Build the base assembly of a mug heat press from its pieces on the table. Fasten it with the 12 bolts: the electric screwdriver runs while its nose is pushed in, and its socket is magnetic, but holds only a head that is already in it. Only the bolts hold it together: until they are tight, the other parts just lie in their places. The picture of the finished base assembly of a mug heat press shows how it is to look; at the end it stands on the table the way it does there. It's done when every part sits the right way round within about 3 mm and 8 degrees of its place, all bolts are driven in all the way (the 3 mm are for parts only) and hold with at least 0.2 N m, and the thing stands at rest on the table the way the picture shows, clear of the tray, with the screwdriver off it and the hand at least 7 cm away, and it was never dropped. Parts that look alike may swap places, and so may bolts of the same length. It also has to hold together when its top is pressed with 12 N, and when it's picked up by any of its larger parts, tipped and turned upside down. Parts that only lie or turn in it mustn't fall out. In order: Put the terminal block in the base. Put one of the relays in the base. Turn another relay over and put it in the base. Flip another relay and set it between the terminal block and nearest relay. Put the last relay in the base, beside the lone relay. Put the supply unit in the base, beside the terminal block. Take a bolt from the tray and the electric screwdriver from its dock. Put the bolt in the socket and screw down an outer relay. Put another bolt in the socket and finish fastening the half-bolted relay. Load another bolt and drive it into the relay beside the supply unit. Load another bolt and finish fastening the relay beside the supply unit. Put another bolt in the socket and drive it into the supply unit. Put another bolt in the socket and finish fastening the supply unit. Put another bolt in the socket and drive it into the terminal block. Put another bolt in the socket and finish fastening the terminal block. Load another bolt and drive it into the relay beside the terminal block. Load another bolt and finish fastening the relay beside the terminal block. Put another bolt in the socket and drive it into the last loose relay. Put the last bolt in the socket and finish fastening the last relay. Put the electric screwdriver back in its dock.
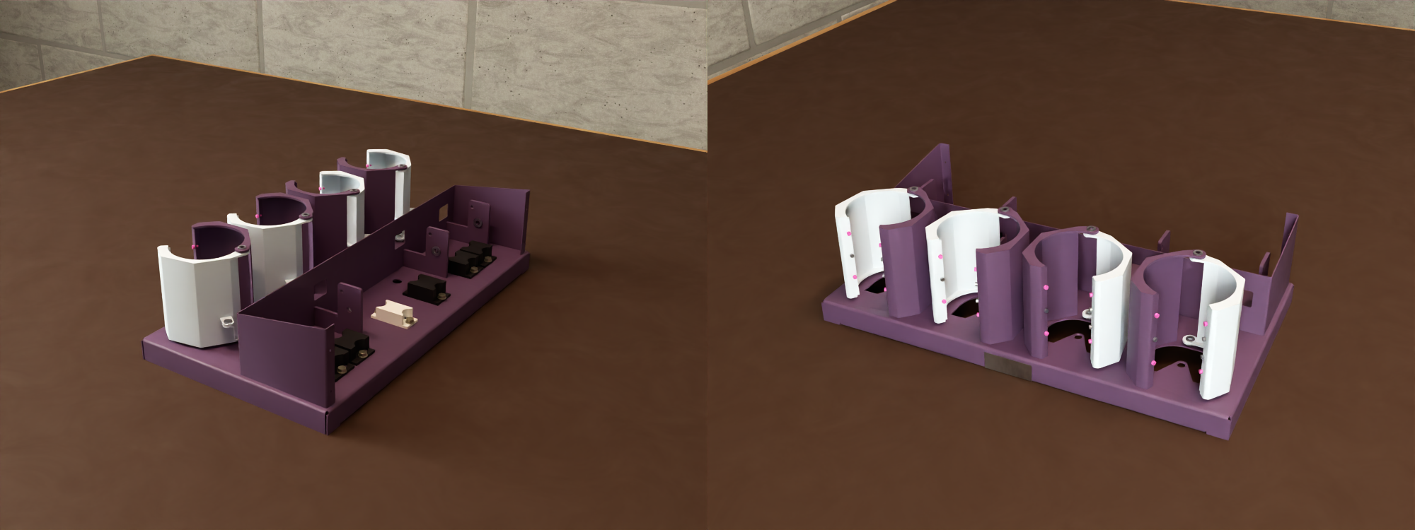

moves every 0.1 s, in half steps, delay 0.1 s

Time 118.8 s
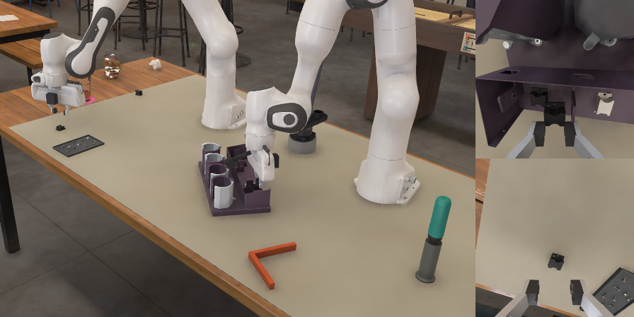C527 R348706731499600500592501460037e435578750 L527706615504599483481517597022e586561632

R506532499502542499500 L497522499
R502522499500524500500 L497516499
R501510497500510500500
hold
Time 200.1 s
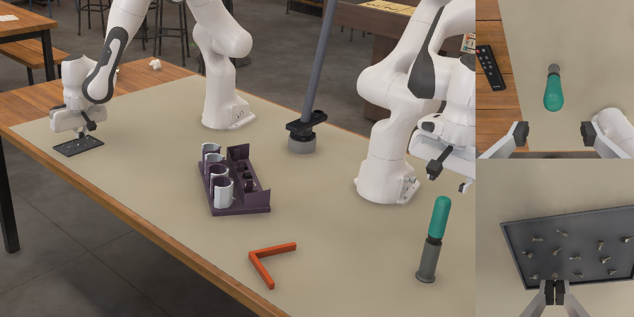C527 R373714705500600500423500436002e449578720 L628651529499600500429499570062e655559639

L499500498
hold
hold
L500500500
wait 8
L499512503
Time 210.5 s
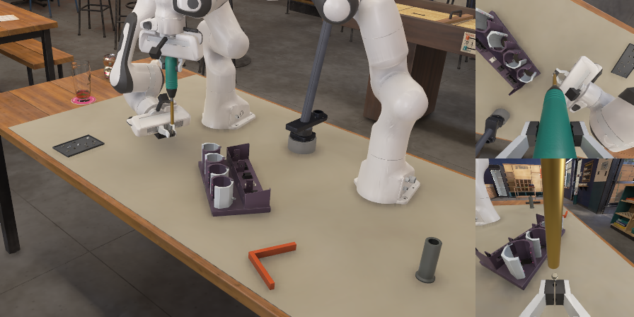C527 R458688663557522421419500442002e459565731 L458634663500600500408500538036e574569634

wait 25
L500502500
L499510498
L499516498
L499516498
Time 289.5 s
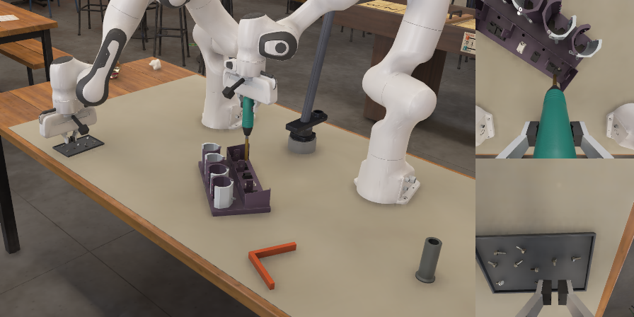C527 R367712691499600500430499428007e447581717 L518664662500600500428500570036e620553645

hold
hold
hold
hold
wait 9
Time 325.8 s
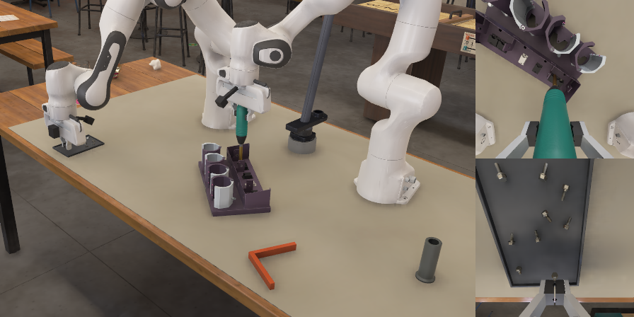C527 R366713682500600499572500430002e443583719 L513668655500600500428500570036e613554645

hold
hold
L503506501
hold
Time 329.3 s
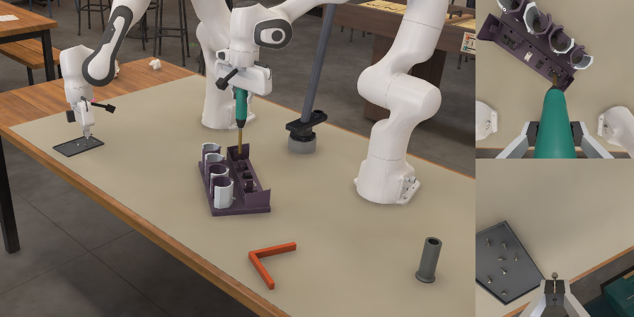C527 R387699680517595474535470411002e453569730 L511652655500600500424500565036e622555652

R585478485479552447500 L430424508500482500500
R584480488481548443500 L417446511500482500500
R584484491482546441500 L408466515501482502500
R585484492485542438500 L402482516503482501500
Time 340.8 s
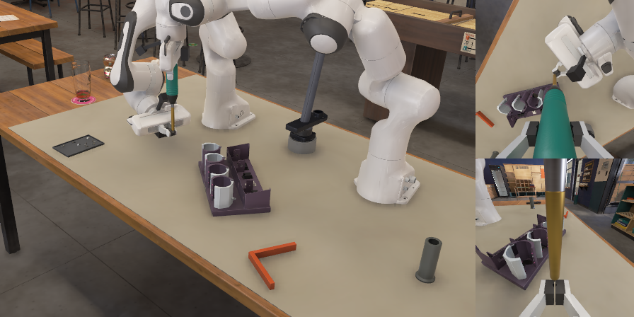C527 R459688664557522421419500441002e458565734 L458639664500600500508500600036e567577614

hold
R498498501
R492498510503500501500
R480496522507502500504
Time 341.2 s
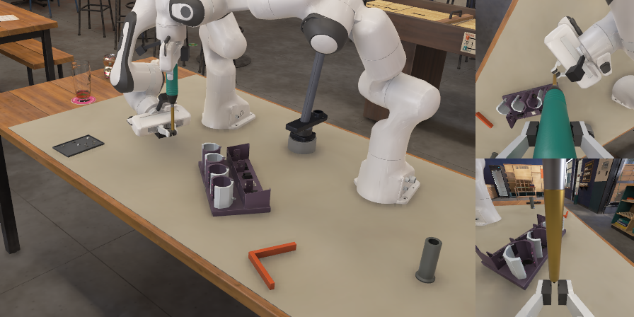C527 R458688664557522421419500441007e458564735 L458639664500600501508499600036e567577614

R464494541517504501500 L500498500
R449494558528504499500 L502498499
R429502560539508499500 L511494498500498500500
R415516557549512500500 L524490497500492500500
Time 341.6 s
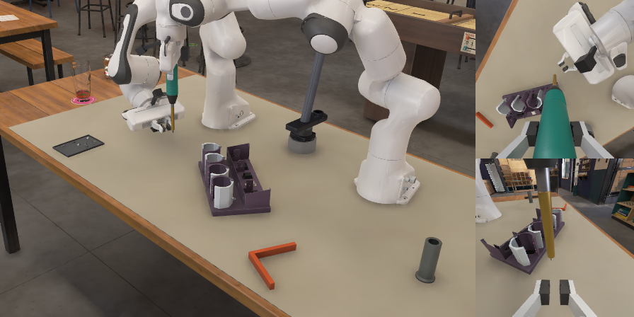C527 R452687671555531423418507444011e462561739 L458639664500600501508499600036e567577614

R407522555556516503500 L548482494500480500500
R404526554561520504500 L571476489500468500500
R402526554564524508500 L589474487500454500500e591434514
R406526553563528510500 L595478490499444498500
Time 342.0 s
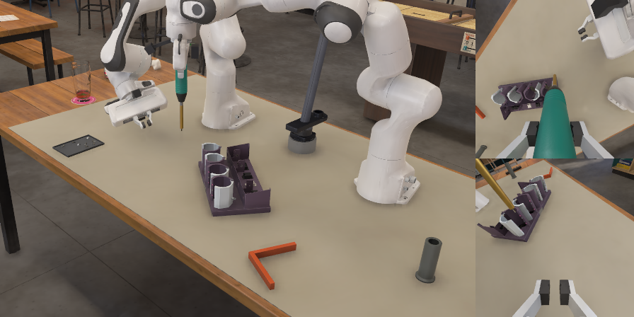C527 R433691683547559434412526460011e465559742 L468636662499600501494499600036e577569613

R423520543551526511500 L582488492499450498500
R442516529539520509500 L561496493499462498500
R453514522531516509500 L550498493500468496500e570470605
R455512523529516508500 L548502494500470496500
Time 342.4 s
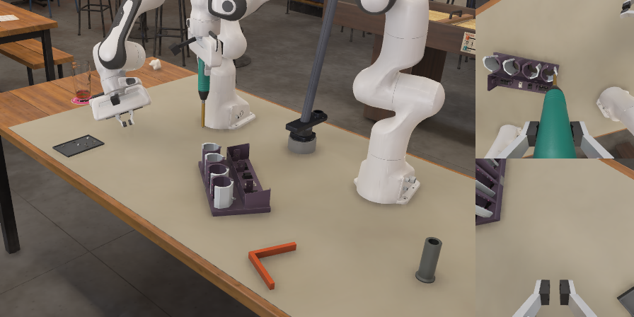C527 R415696693532584455405531490011e465560741 L485634660499600501457499590036e600555630

R443518530533522512500 L558516495497464499500e581506685
R422528541543530516500 L575532489497456499500
R410534549548534520500 L583542489498462501500
R409540551544534522500 L579556487497478499500e564518562
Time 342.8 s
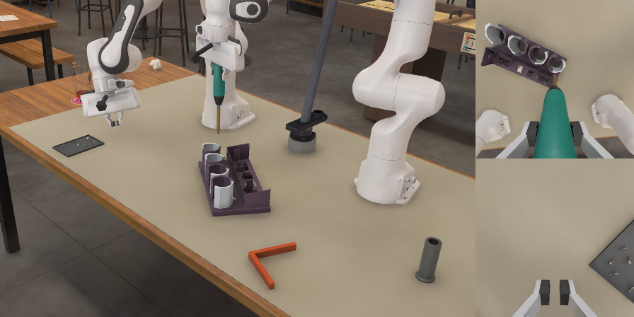C527 R401700701518595475404522515011e460563738 L499639659500600501433499575036e618558660

R416542547536528520500e464536449 L574566490499490498500
R423544547528522518500e469542435 L573570488
R438536536520516513500e481540434 L560566491499500498500
R459528525512510509500e488532451 L542560493
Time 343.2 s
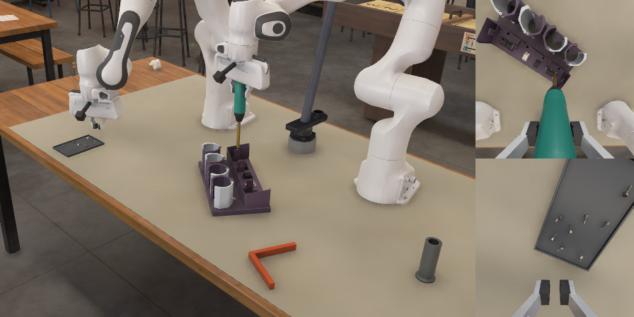C527 R386708710504600494407506535011e455568729 L513652656499600501428499570036e626560666

R477516509506504506500 L523548495
L511536498
L503520501
L500508500
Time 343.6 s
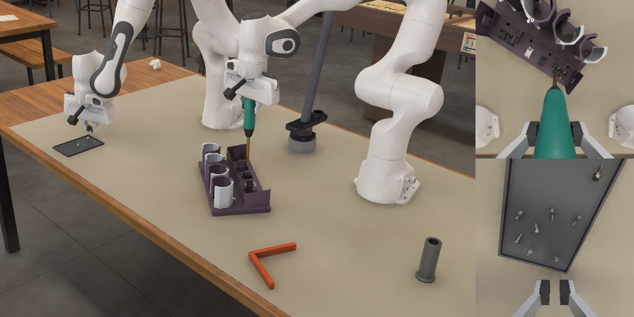C527 R380711713500600500408500540011e452573723 L519663655500600500428500570036e626560666

hold
hold
hold
hold
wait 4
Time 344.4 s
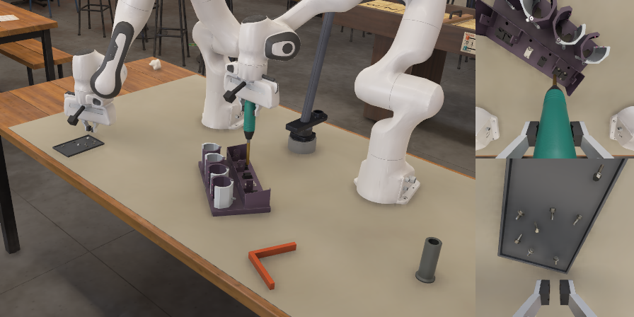C527 R380711713500600500408500540011e453573723 L519664655500600500428500570036e625560666

hold
hold
hold
hold
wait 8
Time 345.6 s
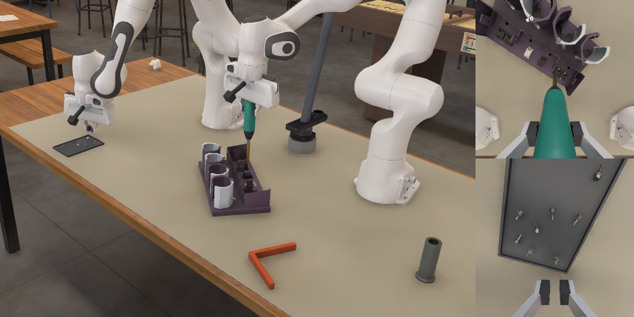C527 R380711713500600500408500540011e453573723 L519664655500600500428500570036e625560666

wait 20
R499500498
R494502490500502500500e502508485 L501500502
R490506480500504500500 L501502502
R489508474500506500500e504518469 L501504502
R488508477501506502500 L500504500
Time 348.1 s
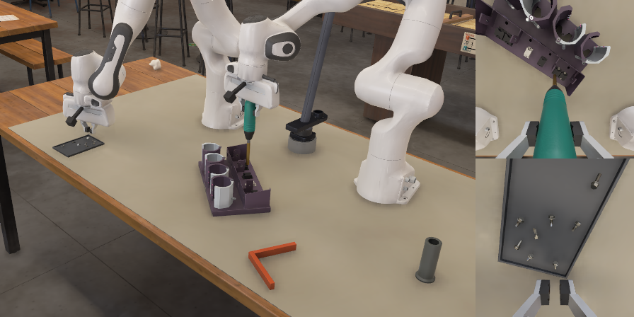C527 R379712711500600500409500541011e453574720 L519664656500600500428500570036e625560666

R493512481501504502500e504518472
R495512491 L500502500
R500510496e503512482 L500502500
R499506498 L500502500
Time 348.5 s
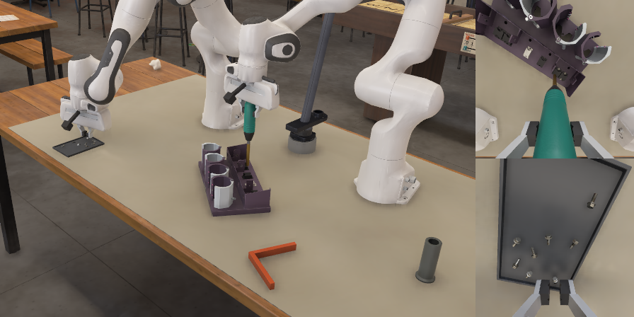C527 R377714707499600500410499544011e453578715 L519665656500600500428500570036e624559665

R500504500e503508486
R498502501500500500500
R499504498 L500498500
hold
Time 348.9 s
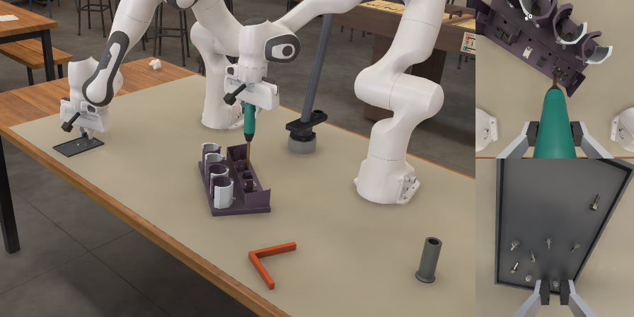C527 R377715707499600500410499544011e454579713 L519666656500600500428500570036e624559665

R500504500
hold
hold
R500502500500500500495
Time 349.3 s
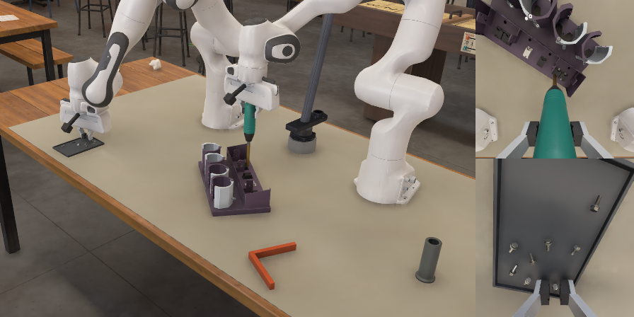C527 R377716707499600500410499544011e453580712 L519666656500600500428500570036e624559665

hold
hold
hold
hold
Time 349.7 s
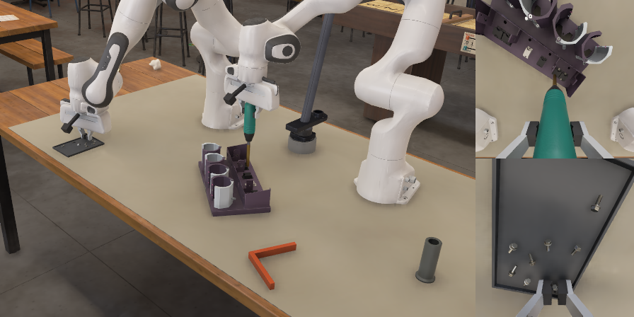C527 R377716707499600500410499544006e453580712 L519666656500600500428500570036e624559665

R500500500500500500497
hold
R500494500
R500486500
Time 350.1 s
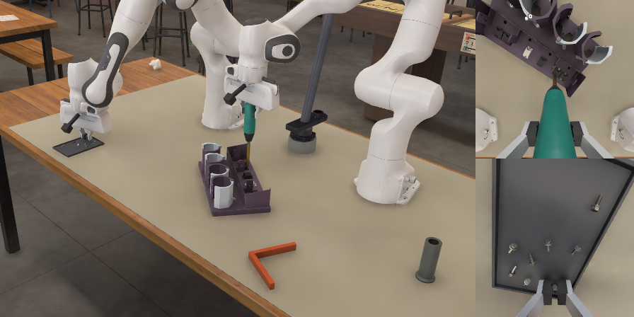C527 R377716707499600500410499544006e453580712 L519666656500600500428500570036e624559665

R495484491
R488492477e508508483
R488500472
R491508477e506518475
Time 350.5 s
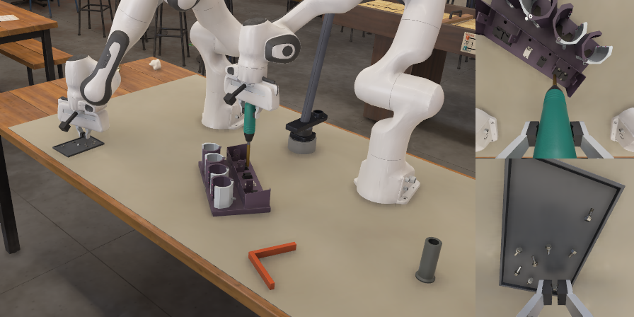C527 R375714704499600500410500544006e455579711 L519666656500600500428500570036e624559665

R492508491
R499508494 L500498500
R498506501
R500508500
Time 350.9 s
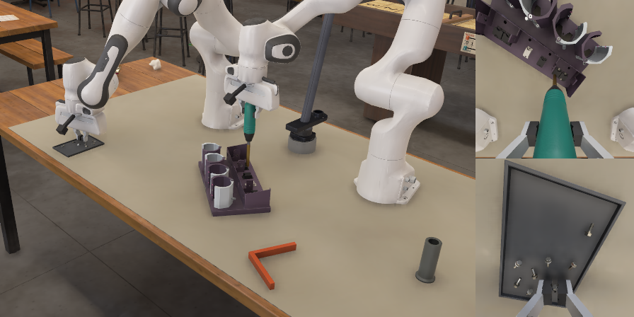C527 R374715702500600500410500544006e455582708 L519666656500600500428500570036e624559665

hold
R502502499500500500505
hold
hold
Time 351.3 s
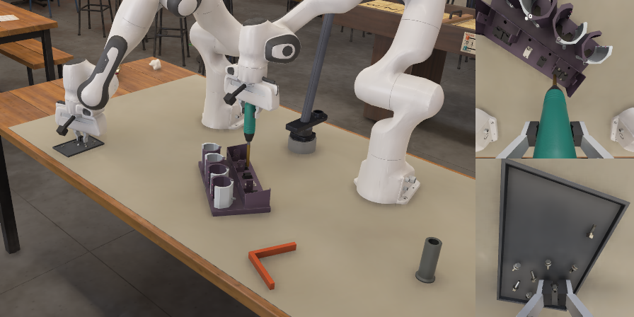C527 R374716702499600500410499544007e455583708 L519666656500600500428500570036e624559665

hold
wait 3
R500496500
R500488500
R504484510
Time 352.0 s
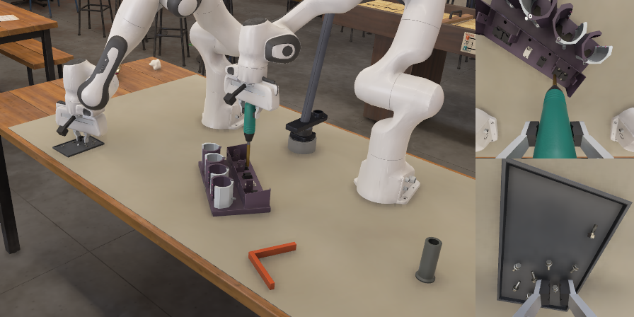C527 R374716702500600500410499544011e455583708 L519666656500600500428500570036e624559665

R511488521
R512492528
R511494521
R506496513
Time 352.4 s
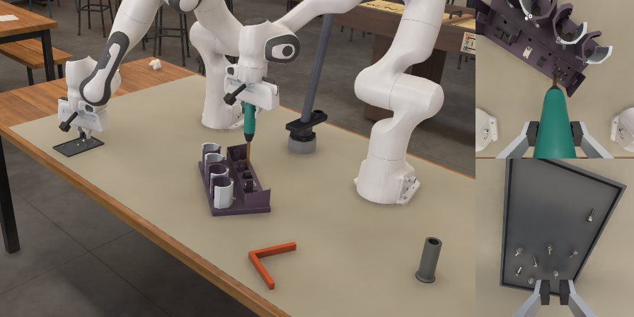C527 R376714705499600500410499544011e456580710 L519666656500600500428500570036e624559665

hold
hold
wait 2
R501500502
hold
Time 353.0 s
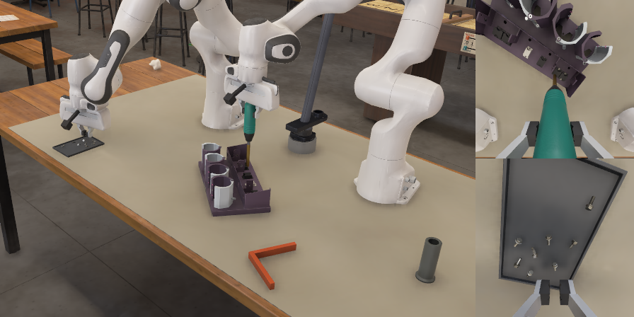C527 R377713707499600500410499544011e456579711 L519666656500600500428500570036e624559665

R500500500
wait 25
R500502500500500500503 L500500500
R499508498 L500504500
R498514497 L500508500
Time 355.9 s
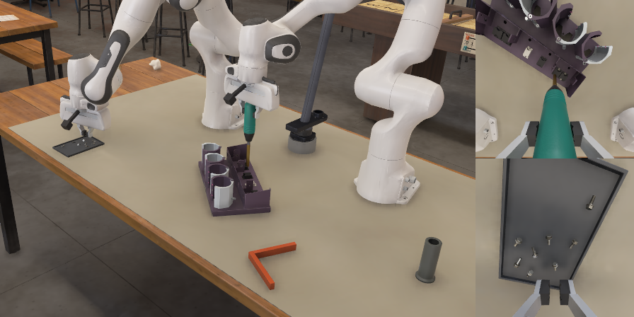C527 R377714707499600500410499544011e456579711 L519666656500600500428500570036e624559665

R501512497500500500496 L498508501
R499506498 L500510500
R499502498 L500510500
R500504500500500500506
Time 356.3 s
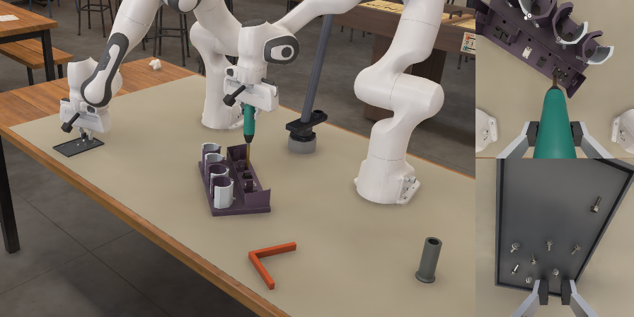C527 R376716706500600500410499544010e455581710 L519667656500600500428500570036e622559664

R500506500
hold
R498504501
hold
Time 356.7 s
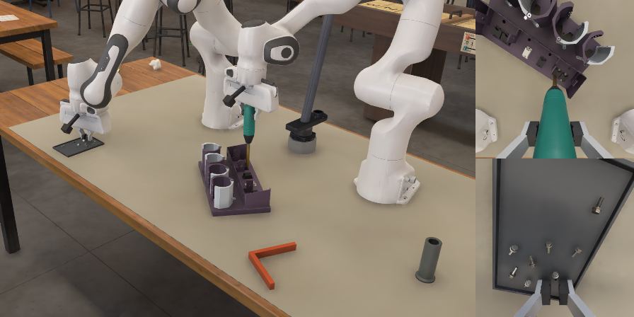C527 R377716706500600500410500544009e455581710 L519668656501600500428500570036e622559664

R500502500
hold
R500500500500500500491
hold
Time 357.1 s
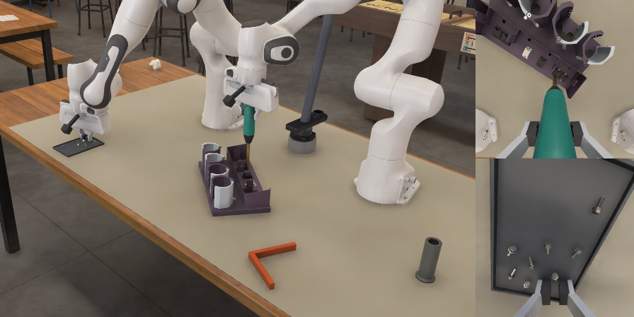C527 R376717706500600500410500544009e454581709 L519668656501600500428500570036e622559664

hold
hold
hold
hold
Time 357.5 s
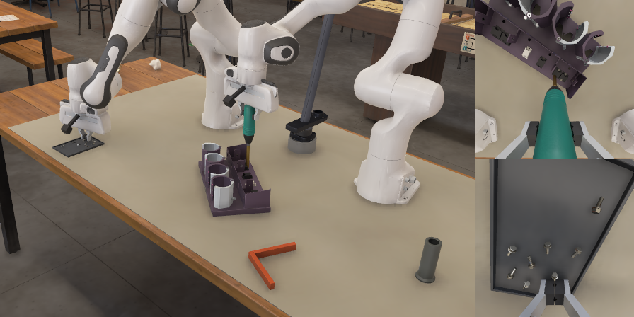C527 R376717706500600500410500544002e454581709 L519668656500600500428500570036e622559664

R500498500 L502508499
R500492500
R500486500
R500484500
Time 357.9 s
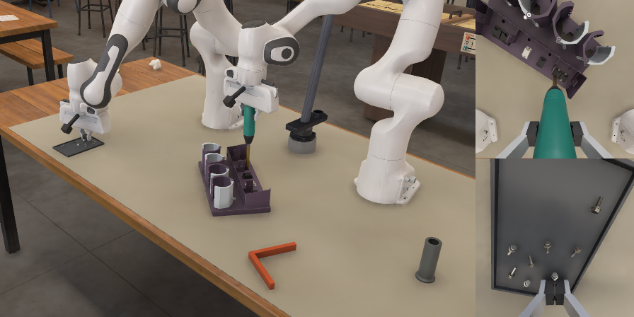C527 R376716707500600500410500544002e455581710 L519668656500600500428500570036e622559664

R502486499 L500506500
hold
R500498500 L501506502
hold
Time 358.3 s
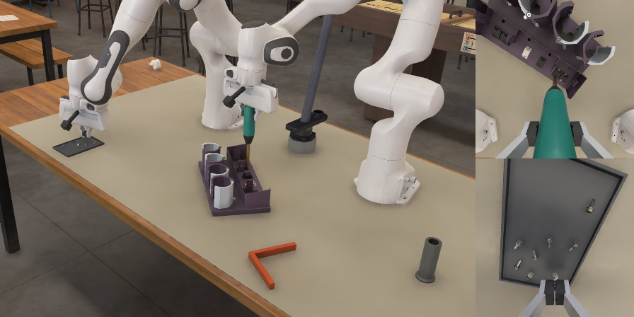C527 R377713706499600500410499544002e456579711 L519668656501600500428500570036e622559664

hold
hold
L502506499
hold
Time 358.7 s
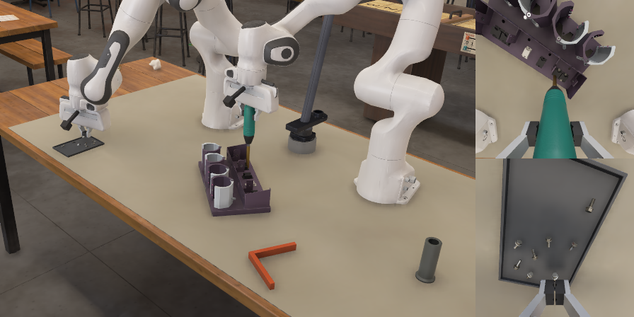C527 R376713706500600500410500544002e456579711 L519668656500600500428500570036e622559664

hold
L501506502
hold
hold
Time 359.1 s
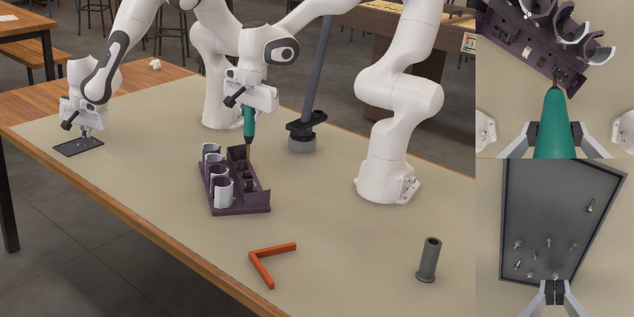C527 R376713706500600500410500544002e456579710 L519668656500600500428500569036e622559664

hold
hold
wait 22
Re492492517
R500498500e485488526
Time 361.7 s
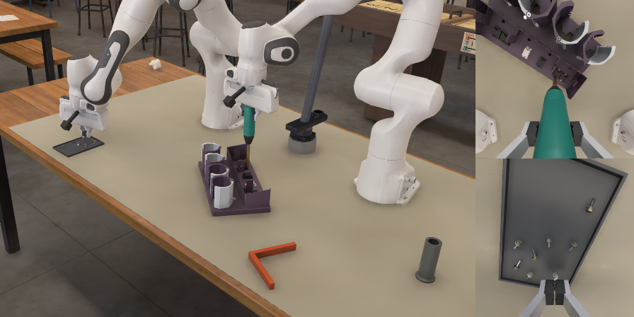C527 R377714706500600500410499544002e456579710 L519668656500600500428500570036e622559664

R500488500497498499500 L502498499
R502476496494496499500 L502490499
R523464488489490493500 L500482500500498500500
R549456477483484487500 L498470501
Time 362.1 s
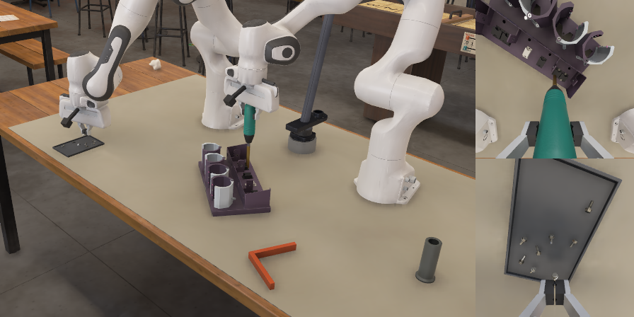C527 R377710706500600498409501542002e455576715 L519667656500600500428500570036e623559664

R571454466473476484500 L494448499500496500500
R581454459465470482500 L488430500500492500500
R587460458455464481500 L467424504500488500500e503506512
R594466458449460478500 L441426508500486500500
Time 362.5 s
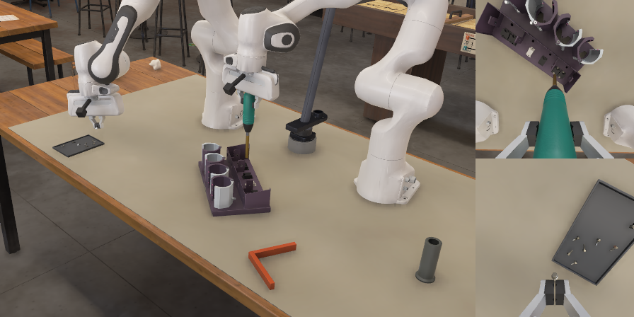C527 R392701699514597479404518522002e461566726 L517656656500600500425500566036e628560667

R599476458442460479500 L421438509500484500500
R596478454437460482500 L410448511500482500500
R597478452435462486500 L406462511501482502500e419490461
R595476453433466490500 L402466509501482502500e417498464
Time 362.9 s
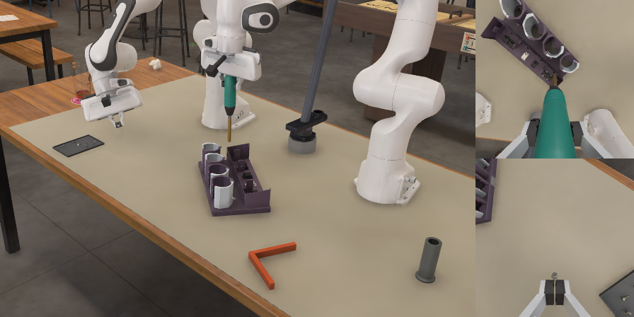C527 R415695689538575446408530477002e464561736 L498643658501600499417501555036e613558661

R593476457432472493500 L400468510502484503500e420514496
R590476459435476493500 L400466510502484503500
R590476459440480495500 L401472512502486503500
R590478459444484497500 L401476512501486502500
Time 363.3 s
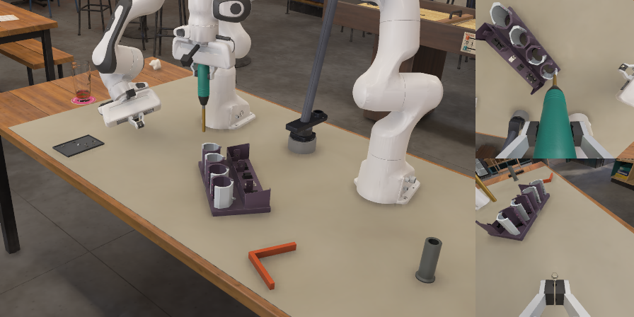C527 R435690680552544427415515449002e462562736 L477636660501600500411501545036e596564664

R587482458452490499500 L405478514501488502500
R583484456461494498500e500508474 L413480511501490502500
R571492451476496499500 L436490507
R560504449 L463508504501498502500e467522497
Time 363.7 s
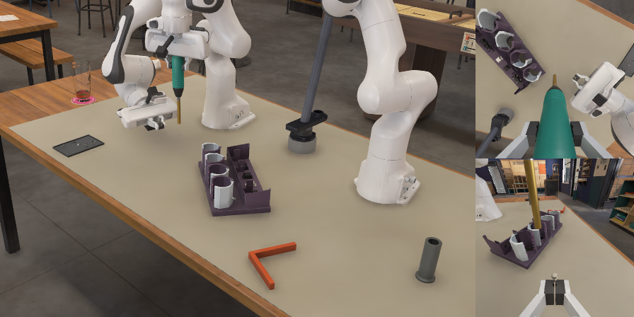C527 R450686672556523421418500442002e462563733 L461633662501600500408501538036e582573668

R541508456 L483512503
R527510467
R512508481
hold
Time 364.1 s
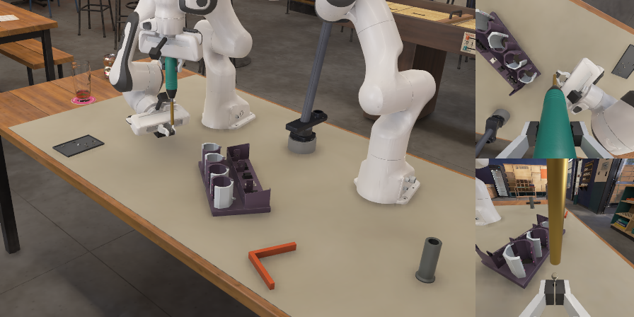C527 R458688663557521421419500441002e463564728 L458634663500600500408500538036e578577668

R500500500
hold
hold
R500500500
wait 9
L500502500
L501510502
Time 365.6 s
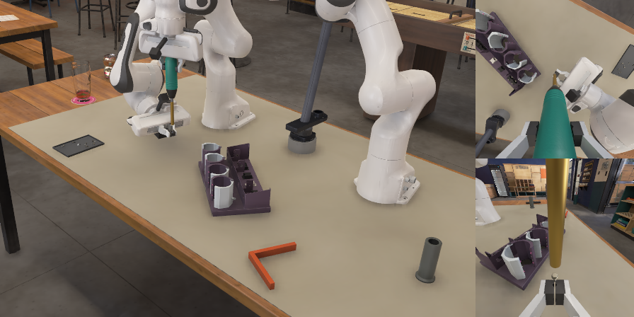C527 R458688663557522421419500442002e463565728 L458634663500600500408500538036e578576668

L501516502
L501514502
R500498500 L500510500
L500506500
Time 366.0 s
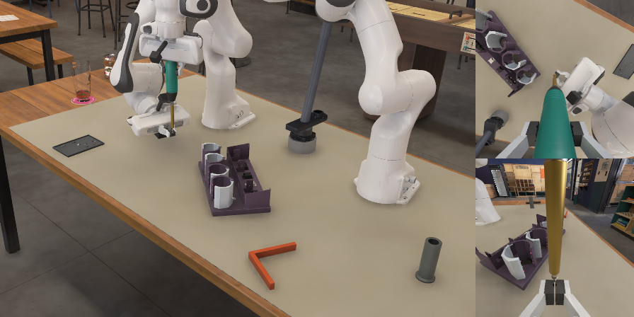C527 R458688663557522421419500442002e463565728 L458637663500600500408500538036e578577669

L500506500
L500504500
L500502500
L500502500
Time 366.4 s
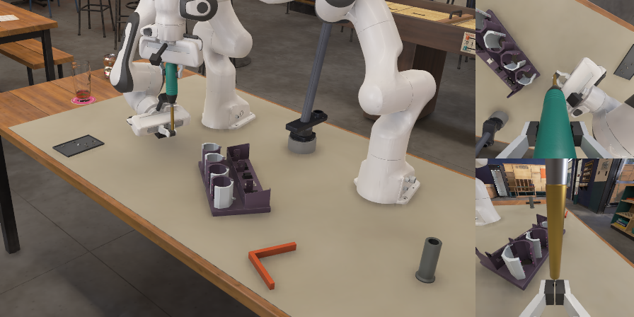C527 R458688663557522421419500442002e463565728 L458639663500600500408500538036e578577669

hold
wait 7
L500500500500516500500
L498498501500538500500
L498498501500552500500
